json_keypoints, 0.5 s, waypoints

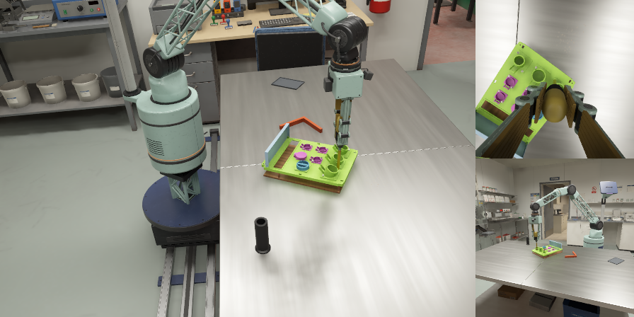R -118 -898 957, 1 0 -100, -82 -57 -1, 34. Base. Camera -1257 -1310 1708, 66 49 -57, 55 -83 -9
{"arm": {"points": [-119.5, -898.1, 1076.8, -96.0, -882.5, 957.1, -140.3, -913.4, 956.5]}, "base": [0.0, 0.0, 0.000]}

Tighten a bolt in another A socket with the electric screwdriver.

{"arm": {"points": [-120.1, -897.0, 1074.5, -100.6, -884.0, 954.8, -137.1, -909.5, 954.3]}, "base": [-0.2, -0.1, 0.000]}
